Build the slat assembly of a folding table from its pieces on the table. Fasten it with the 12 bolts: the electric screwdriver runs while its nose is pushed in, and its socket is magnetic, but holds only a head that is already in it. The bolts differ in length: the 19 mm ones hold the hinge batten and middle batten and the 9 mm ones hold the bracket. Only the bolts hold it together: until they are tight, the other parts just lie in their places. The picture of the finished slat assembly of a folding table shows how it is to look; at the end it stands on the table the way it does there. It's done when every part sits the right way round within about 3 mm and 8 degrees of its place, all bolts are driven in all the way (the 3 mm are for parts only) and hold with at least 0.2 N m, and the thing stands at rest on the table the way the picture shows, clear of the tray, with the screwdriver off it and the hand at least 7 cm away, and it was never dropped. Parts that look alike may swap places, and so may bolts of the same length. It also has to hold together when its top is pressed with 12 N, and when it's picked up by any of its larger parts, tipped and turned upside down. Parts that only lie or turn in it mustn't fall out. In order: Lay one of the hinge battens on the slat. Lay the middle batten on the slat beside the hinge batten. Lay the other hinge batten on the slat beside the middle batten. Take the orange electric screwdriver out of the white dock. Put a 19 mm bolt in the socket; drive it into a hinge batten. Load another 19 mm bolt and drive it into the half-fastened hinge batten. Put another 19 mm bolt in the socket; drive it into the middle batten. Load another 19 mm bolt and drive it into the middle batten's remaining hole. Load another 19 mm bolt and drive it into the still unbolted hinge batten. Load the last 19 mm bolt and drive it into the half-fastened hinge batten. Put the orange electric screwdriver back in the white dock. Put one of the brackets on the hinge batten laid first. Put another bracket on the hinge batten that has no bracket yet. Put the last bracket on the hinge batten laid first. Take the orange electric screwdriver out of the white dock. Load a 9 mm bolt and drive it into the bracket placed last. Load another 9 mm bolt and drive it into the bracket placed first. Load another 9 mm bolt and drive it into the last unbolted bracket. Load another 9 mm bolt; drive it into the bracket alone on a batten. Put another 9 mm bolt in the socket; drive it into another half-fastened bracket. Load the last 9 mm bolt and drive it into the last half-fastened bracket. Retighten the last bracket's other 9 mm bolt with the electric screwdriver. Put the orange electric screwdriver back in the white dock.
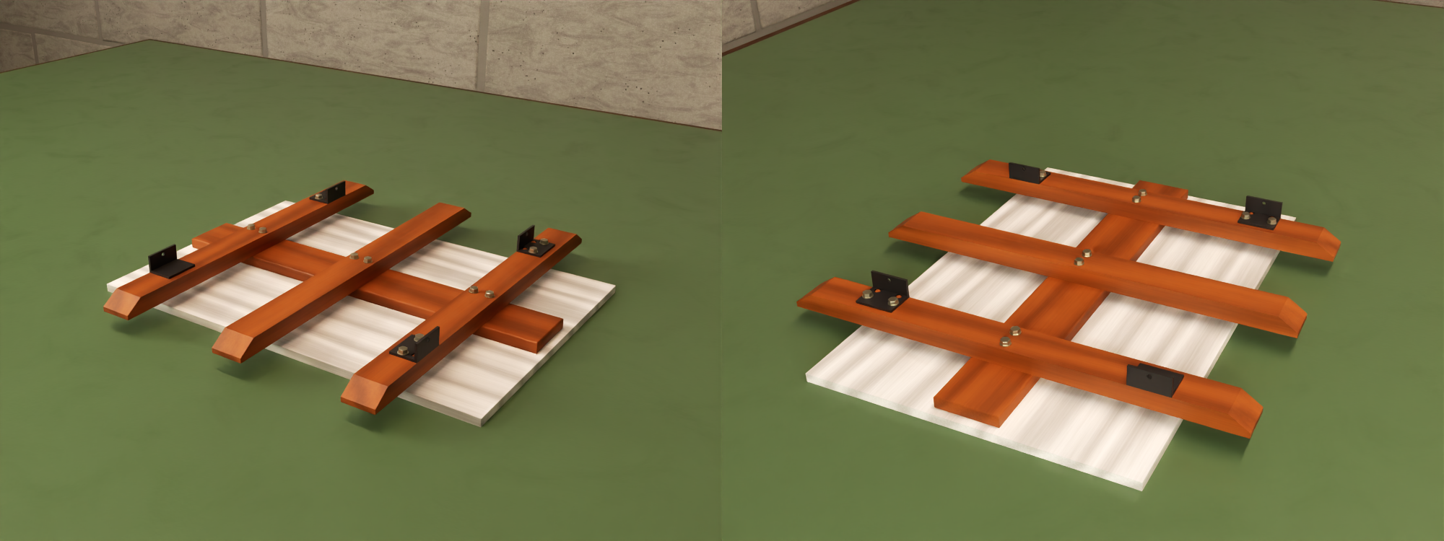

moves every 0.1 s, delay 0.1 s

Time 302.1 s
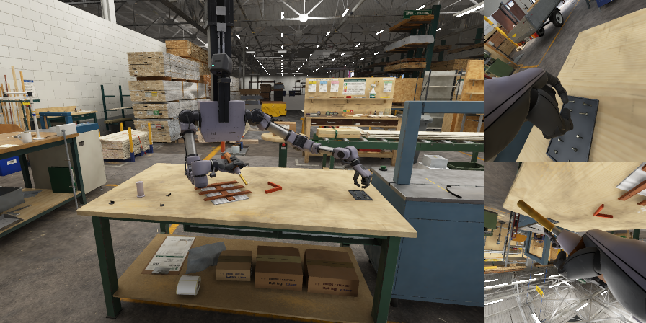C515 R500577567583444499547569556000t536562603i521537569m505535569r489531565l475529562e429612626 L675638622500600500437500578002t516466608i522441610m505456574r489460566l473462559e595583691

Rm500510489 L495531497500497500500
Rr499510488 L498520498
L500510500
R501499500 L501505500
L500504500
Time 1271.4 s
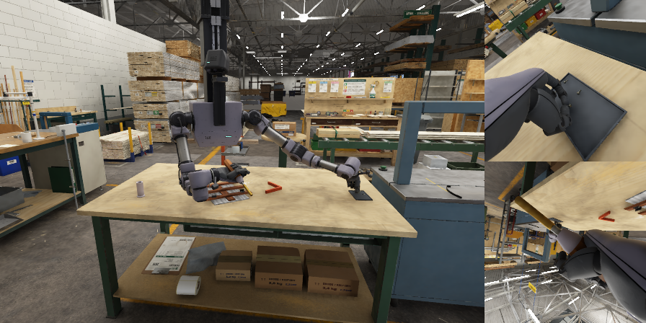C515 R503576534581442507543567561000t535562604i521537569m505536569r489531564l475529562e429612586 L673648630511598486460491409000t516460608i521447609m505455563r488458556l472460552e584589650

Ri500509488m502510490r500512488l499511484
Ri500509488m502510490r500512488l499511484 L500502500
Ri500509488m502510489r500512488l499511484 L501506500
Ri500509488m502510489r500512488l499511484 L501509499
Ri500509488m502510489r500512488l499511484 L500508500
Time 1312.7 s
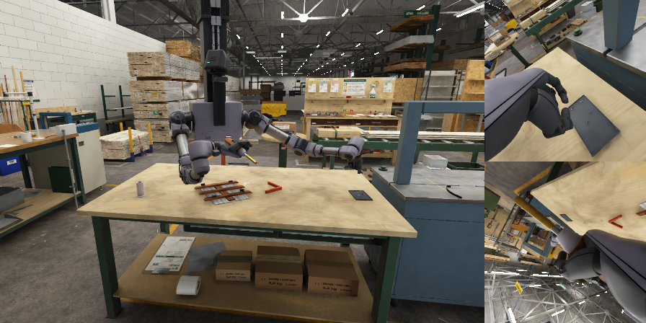C515 R505545528577440522548577543000t535562604i521537569m505536569r489531564l475529562e434597570 L673616629516598491469496405000t516465608i522442609m505457574r489460566l473462560e590581655

Ri500509488m502510490r501512488l499511484
R500503500i500509488m502510490r501512488l499511484 L500503500
R500510500i500509488m502510489r501512488l499511484e500511501 L500510500e500510501
R500519500i500509488m502510489r501512488l499511484e500521500 L500519500e500520501
R500525500i500509488m502510489r501512488l499511484e501528499 L500526500e501528501
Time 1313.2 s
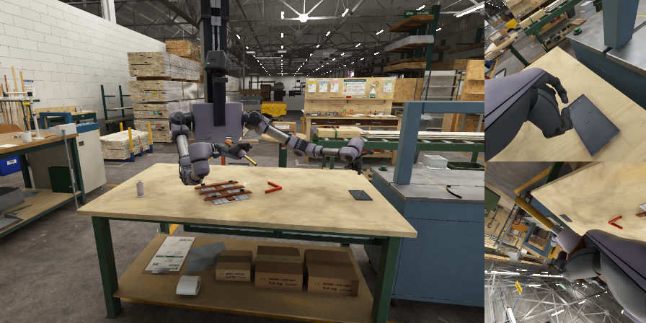C515 R505548528577440522548577543000t535562604i521537569m505536569r489531564l475529562e433599570 L673619629516598491469496405000t516465608i522442609m505457574r489460566l473462560e590582655

R500527500i500509488m502510490r501512488l499511484e501529499 L500528500e501530501
R501526500i500509488m502510490r501512488l499511484e501529499 L500528499e501529501
R501524500i500509488m502510490r501512488l499511484e501527499 L500525499e501528501
R500517500i500509488m502510489r501512488l499511484e501521498 L501518500e501522501
R500508499i500509488m502510489r501512488l499511484 L501508500
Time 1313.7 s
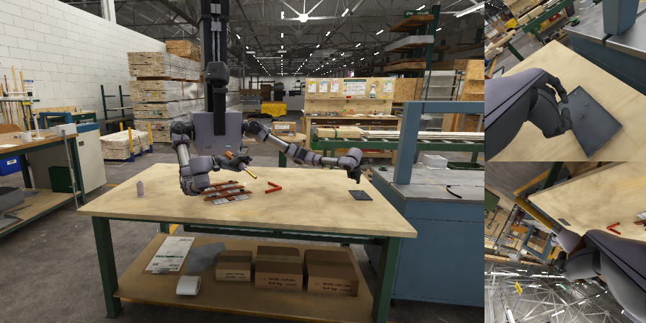C515 R505561528577440522548577543000t535562604i521537569m505536569r489531564l475529562e433612571 L673633629516598491469496405000t516465608i522442609m505457574r489460566l473462560e589596655

Ri500509488m502510489r501512488l499511484
Ri500509488m502510489r501512488l499511484
Ri500509488m502510490r501512488l499511484
Ri500509488m502510490r501512488l499511484
Ri500509488m502510490r501512488l499511484
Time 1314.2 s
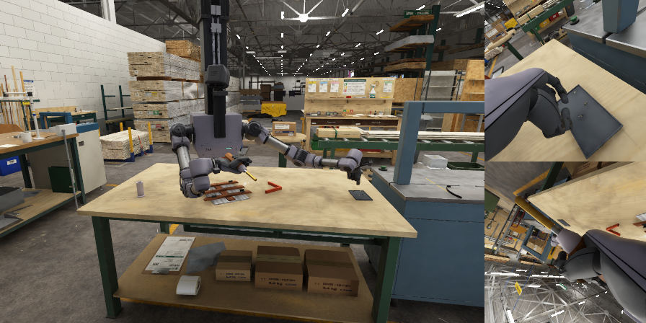C515 R505563528577440522548577543000t535562604i521537569m505536569r489531564l475529562e434615570 L673634629516598491469496405000t516465608i522442609m505457574r489460566l473462560e590599655

Ri500509488m502510489r501512488l499511484
Ri500509488m502510489r501512488l499511484
Ri500509488m502510489r501512488l499511484
Ri500509488m502510489r501512488l499511484
Ri500509488m502510490r501512488l499511484
Ri500509488m502510490r501512488l499511484
Ri500509488m502510490r501512488l499511484
Ri500509487m502510489r501512488l499511484
Ri500509487m502510489r501512488l499511484
Ri500509488m502510489r501512488l499511484
Ri500509488m502510490r501512488l499511484
Ri500509488m502510490r501512488l499511484
Ri500509488m502510490r501512488l499511484
Ri500509488m502510490r501512488l499511484
Ri500509488m502510489r501512488l499511484
Ri500509488m502510489r501512488l499511484
Ri500509488m502510489r501512488l499511484
Ri500509488m502510490r501512488l499511484
Ri500509488m502510490r501512488l499511484
Ri500509488m502510490r501512488l499511484
Ri500509488m502510490r501512488l499511484
Ri500509488m502510490r501512488l499511484
Ri500509488m502510489r501512488l499511484
Ri500509488m502510489r501512488l499511484
Ri500509488m502510489r501512488l499511484
Ri500509488m502510490r501512488l499511484
Ri500509488m502510490r501512488l499511484
Ri500510488m502510490r501512488l499511484
Ri500510488m502510490r501512488l499511484
Ri500510488m502510490r501512488l499511484
Ri500510488m502510489r501512488l499511484
Ri500510488m502510489r501512488l499511484
Ri500510488m502510489r501512488l499511484
Ri500510488m502510490r501512488l499511484
Ri500510488m502510490r501512488l499511484
Ri500510488m502510490r501512488l499511484
Ri500510488m502510490r501512488l499511484 L500503499
Ri500510488m502510489r501512488l499511484 L501511498
Ri500510488m502510489r501512488l499511484 L503521497500501500500
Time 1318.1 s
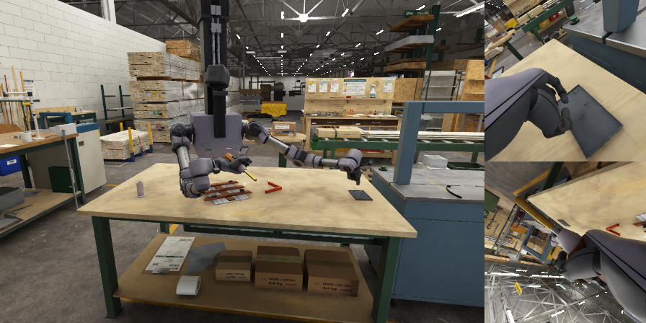C515 R505563528577440522548577543000t535562604i521537568m505536569r489531564l475529562e434615570 L673634629516598491469496405000t516465608i522442609m505457574r489460566l473462560e590599655

R500499500i500510488m502510489r501512488l499511484 L505531497
Ri500510488m502510490r501512488l499511484 L505532498500501499500
Ri500510488m502510490r501512488l499511484 L503527498500501499500
Ri500510488m502510490r501512488l499511484 L502518499
Ri500510488m502510490r501512488l499511484 L501511500
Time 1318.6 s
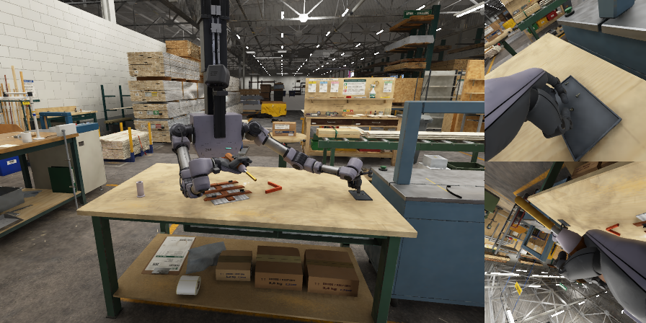C515 R505563528577440522548577543000t535562604i521537568m505536569r489531564l475529562e434615570 L675648628516598491468496405000t516465608i522442609m505457574r489460566l473462560e587602649

Ri500510488m502510489r501512488l499511484 L501507500
Ri500510488m502510489r501512488l499511484 L500505500
Ri500510488m502510489r501512488l499511484 L500504500
Ri500510488m502510490r501512488l499511484
Ri500510488m502510490r501512488l499511484
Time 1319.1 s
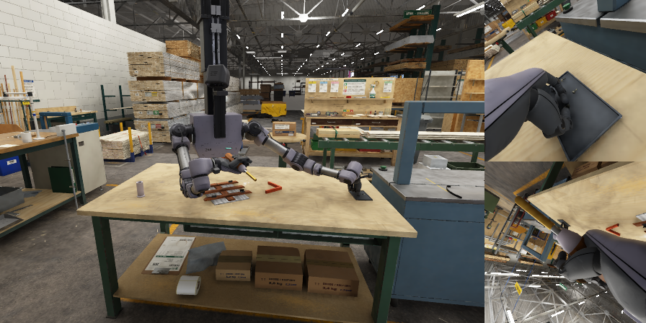C515 R505563528577440522548577543000t535562604i521537568m505536569r489531564l475529562e434615570 L675652628516598491468496405000t516465608i522442609m505457574r489460566l473462560e586603648

Ri500510488m502510490r501512488l499511484 Lt500501500
Ri500510488m502510490r501512488l499511484
Ri500510488m502510489r501512488l499511484
Ri500510488m502510489r501512488l499511484
Ri500510488m502510489r501512488l499511484 L500501500
Ri500510488m502510490r501512488l499511484 Lt499500500
Ri500510488m502510490r501512488l499511484 L500502500
Ri500510489m502510490r501512488l499511484
Ri500510489m502510490r501512488l499511484 L500503499t500500501
Ri500510488m502510489r501512488l499511484
Ri500510488m502510489r501512488l499511484 Li500500501
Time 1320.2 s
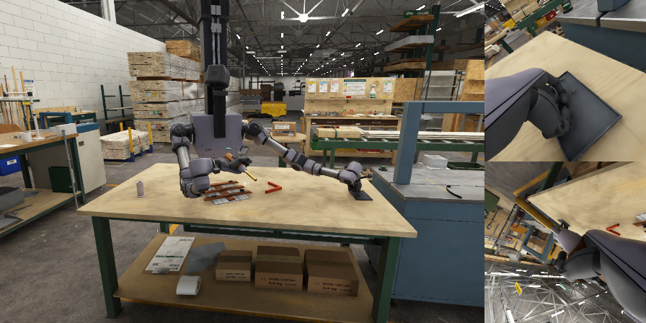C515 R505563528577440522548577543000t535562604i521537569m505536569r489531564l475529562e434615570 L675652629516598491468497405000t515465608i522442609m505457574r489460566l473462560e586603648

Ri500510488m502510489r501512488l499511484
Ri500510488m502510489r501512488l499511484
Ri500510488m502510490r501512488l499511484 L499503500t501501502i500499501
Ri500510488m502510490r501512488l499511484 Lt501500501i500501501
Ri500510488m502510489r501512488l499511484 Lt501500500i500501500
Ri500509488m502510489r501512488l499511484 Lt501497499i500503499m500500498r500500498l500500498
Ri500509488m502510489r501512488l499511484 Lt500497499m500500497r500500497
Ri500509488m502510489r501512488l499511484 Li500502499m500500497l500500497
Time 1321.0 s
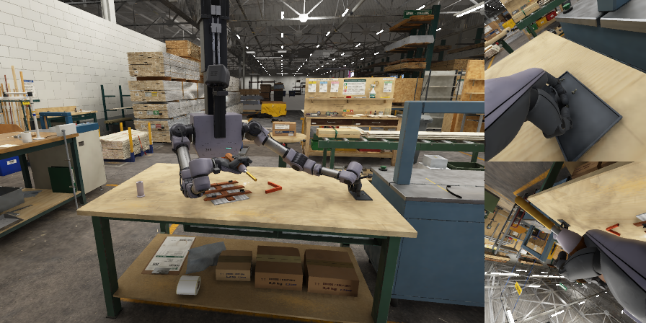C515 R505563528577440522548577543000t535562604i521537569m505536569r489531564l475529562e434615570 L675652629516598491468497405000t516463607i522444609m505457573r489460565l473462559e586603648

Ri500510488m502510490r501512488l499511484 Lm500500497r500500497
Ri500510488m502510490r501512488l499511484 Lt500499500i500501500m500500497r500500497l500500498
Ri500510488m502510490r501512488l499511484 Lm500500497l500500498
Ri500509488m502510489r501512488l499511484 Li500501500m500500497r500499498l500500498
Ri500509488m502510489r501512488l499511484 Lt500499500i500501500m500499498r500499498l500499498
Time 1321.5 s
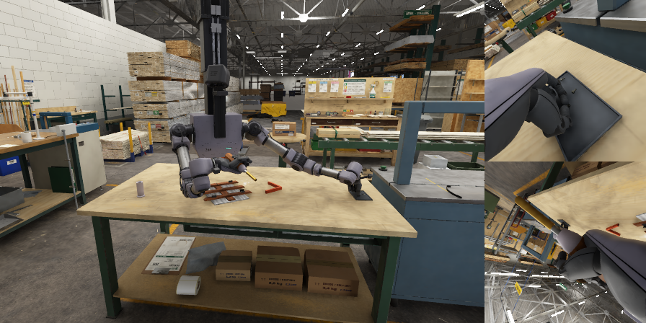C515 R505563528577440522548577543000t535562604i521537569m505536569r489531564l475529562e434615570 L675652629516598491468497405000t516461607i522446608m505457568r489459560l473462555e586603647

Ri500509488m502510489r501512488l499511484
Ri500510488m502510489r501512488l499511484
Ri500510488m502510490r501512488l499511484
Ri500509488m502510490r501512488l499511484
Ri500509488m502510490r501512488l499511484 Lt500497500i500502500
Ri500509488m502510489r501512488l499511484 Lt500494498i499505498m500500499r500499499l500500499
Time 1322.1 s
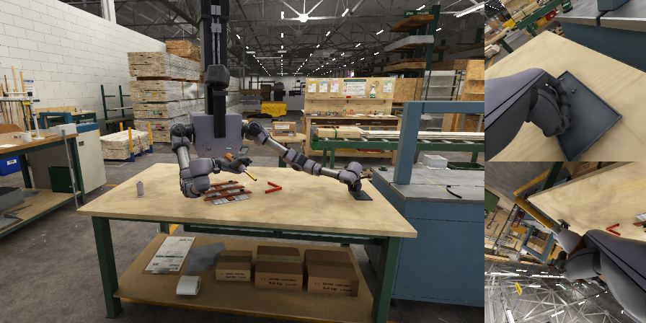C515 R505563528577440522548577543000t535562604i521537569m505536569r489531564l475529562e434615570 L675652629516598491468497405000t516461607i521447608m505456567r488459559l473461554e586603647

Ri500509488m502510489r501512488l499511484 Lt501493497i500507497m500500498r500499498l500499498
Ri500509488m502510489r501512488l499511484 Lt501492497m500500497
Ri500509488m502510489r501512488l499511484 Lt501495498m500499498r500499498
Ri500509488m502510490r501512488l499511484 Lt501498500i500503499r500500499
Ri500509488m502510490r501512488l499511484 Lt501499500i500502499m500500502r500501502l500501501
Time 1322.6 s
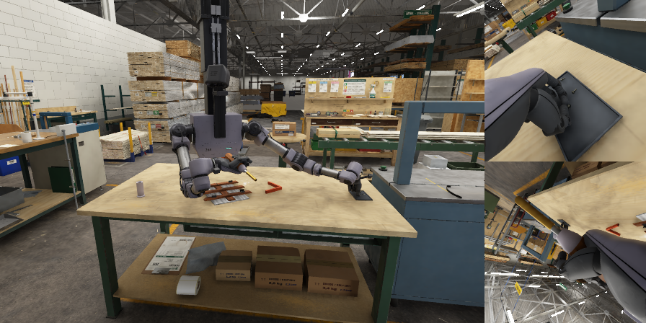C515 R505563528577440522548577543000t535562604i521537569m505536569r489531564l475529562e434615570 L675652629516598491468497405000t515459607i521448608m505455564r488457557l472460552e586603647

Ri500509488m502510490r501512488l499511484 Lm500501503r500501503l500501502
Ri500509488m502510489r501512488l499511484 L499501499m500501504r500501503l500501503
Ri500509488m502510489r501512488l499511484 L499498499
Ri500509488m502510489r501512488l499511484 L500495499r500500502
Ri500509488m502510489r501512488l499511484 L500491500i500503499m500500501r500500501
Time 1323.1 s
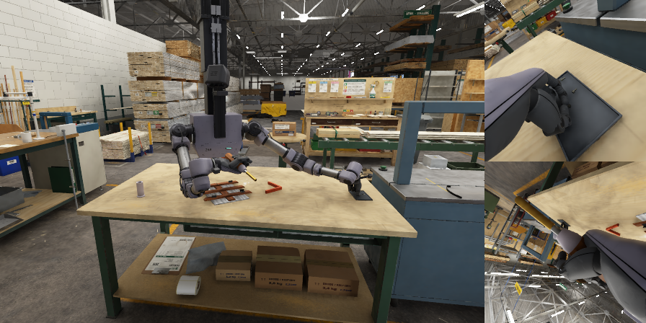C515 R505563528577440522548577543000t535562604i521537569m505536569r489531564l475529562e434615570 L675652628516598491468497405000t516459607i521448608m505456568r488459560l473461555e586603648

Ri500509488m502510490r501512488l499511484 L500490500
Ri500509488m502510490r501512488l499511484 L499493500t501498499
Ri500509488m502510490r501512488l499511484 L499498500t501497499i500503498
Ri500509488m502510489r501512488l499511484
Ri500509488m502510489r501512488l499511484
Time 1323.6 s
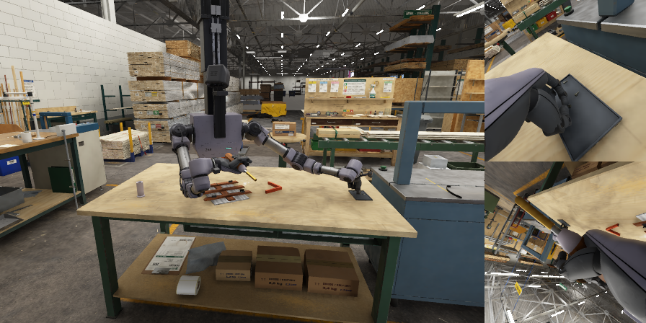C515 R505563528577440522548577543000t535562604i521537569m505536569r489531564l475529562e434615570 L675649629516598491468497405000t516459607i521448609m505456568r488459561l473461555e587603649

Ri500509488m502510489r501512488l499511484
Ri500509488m502510489r501512488l499511484
Ri500509488m502510490r501512489l499511484
Ri500509488m502510490r501512489l499511484
Ri500509488m502510490r501512488l499511484
Ri500509488m502510489r501512488l499511484
Ri500509488m502510489r501512488l499511484
Ri500509488m502510489r501512488l499511484
Ri500509488m502510489r501512488l499511484
Ri500509488m502510489r501512488l499511484
Ri500509488m502510489r501512488l499511484 Li500504498
Ri500509488m502510490r501512488l499511484
Ri500509488m502510490r501512488l499511484
Ri500509488m502510489r501512488l499511484
Ri500509488m502510489r501512488l499511484
Ri500509488m502510489r501512488l499511484
Ri500509488m502510489r501512488l499511484
Ri500509488m502510490r501512488l499511484
Ri500509488m502510490r501512488l499511484
Ri500509488m502510489r501512488l499511484
Ri500509488m502510489r501512488l499511484
Ri500509488m502510489r501512488l499511484
Ri500509488m502510489r501512488l499511484
Ri500509488m502510490r501512488l499511484
Ri500509488m502510490r501512488l499511484
Ri500509488m502510489r501512488l499511484 Lt502497499
Ri500509488m502510489r501512488l499511484
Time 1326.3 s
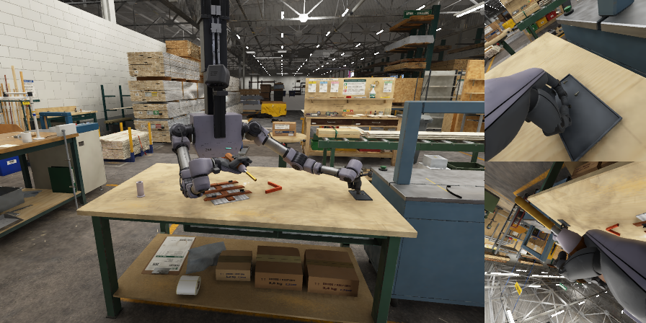C515 R505563528577440522548577543000t535562604i521537569m505536569r489531565l475529562e434615570 L675649629516598491468497405000t516460607i521448609m505456568r488459561l473461555e587603649

Ri500509488m502510489r501512488l499511484
Ri500509488m502510489r501512488l499511484
Ri500509488m502510490r501512488l499511484
Ri500509488m502510490r501511488l499511484
Ri500509488m502510490r501511488l499511484 Lt501497499
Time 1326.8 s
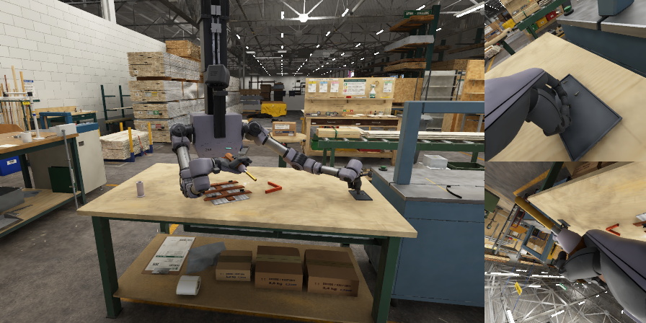C515 R505563528577440522548577543000t535562604i521537569m505536569r489531565l475529562e434615570 L675649629516598491468497405000t516460608i521448609m505456568r488459561l473461555e587603649

Ri500509488m502510489r501511488l499511484
Ri500509488m502510489r501512488l499511484
Ri500509488m502510489r501512488l499511484 Li500504497
Ri500509488m502510489r501512488l499511484
Ri500509488m502510489r501512488l499511484
Ri500509488m502510490r501512488l499511484
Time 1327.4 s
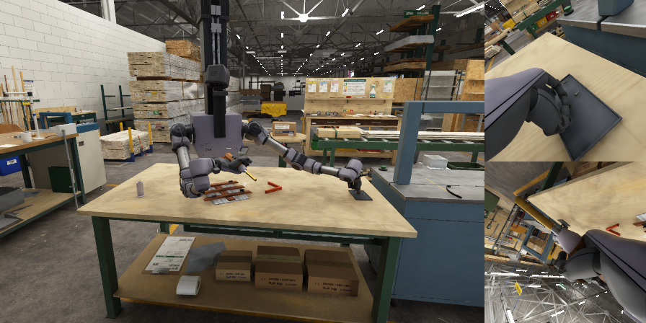C515 R505563528577440522548577543000t535562604i521537569m505536569r489531564l475529562e434615570 L675649629516598491468497405000t516460608i521448609m505456568r488459561l473461555e587603649

Ri500509488m502510490r501512488l499511484
Ri500509488m502510490r501512488l499511484
Ri500509488m502510489r501512488l499511484
Ri500509488m502510489r501512488l499511484
Ri500509488m502510489r501512488l499511484
Ri500509488m502510489r501512488l499511484
Ri500509488m502510490r501512488l499511484
Ri500509488m502510490r501512488l499511484
Ri500509488m502510490r501512488l499511484
Ri500509488m502510489r501511488l499511484
Ri500509488m502510489r501511488l499511484
Ri500509488m502510489r501512488l499511484
Ri500509488m502510489r501512488l499511484
Ri500509488m502510490r501512488l499511484
Ri500509488m502510490r501512488l499511484
Ri500509488m502510490r501512488l499511484
Ri500509488m502510489r501512488l499511484
Ri500509488m502510489r501512488l499511484
Ri500509488m502510489r501512488l499511484
Ri500509488m502510489r501512488l499511484
Ri500509488m502510490r501512488l499511484
Ri500509488m502510490r501512488l499511484
Ri500509488m502510490r501512488l499511484
Ri500509488m502510489r501511488l499511484
Ri500509488m502510489r501511488l499511484
Ri500509488m502510489r501512488l499511484
Ri500509488m502510489r501512488l499511484
Ri500509488m502510490r501512488l499511484
Ri500509488m502510490r501512488l499511484
Ri500509488m502510490r501512488l499511484
Ri500509488m502510489r501512488l499511484
Ri500509488m502510489r501511488l499511484
Ri500509488m502510489r501511488l499511484
Ri500509488m502510489r501512488l499511484
Ri500509488m502510490r501512488l499511484
Ri500509488m502510490r501512488l499511484
Ri500509488m502510490r501512488l499511484
Ri500509488m502510489r501512488l499511484
Ri500509488m502510489r501512488l499511484
Ri500509488m502510489r501512488l499511484
Ri500509488m502510489r501512488l499511484
Ri500509488m502510490r501512488l499511484
Ri500509488m502510490r501512488l499511484
Ri500509488m502510490r501512488l499511484
Ri500509488m502510489r501512488l499511484 L500490499
Ri500509488m502510489r501512488l499511484 L499476498500501500500
Ri500509488m502510489r501512488l499511484 L495470487500506502500
Ri500509488m502510490r501512488l499511484 L488475471501514504500
Ri500509488m502510490r501512488l499511484 L480485458501519505500
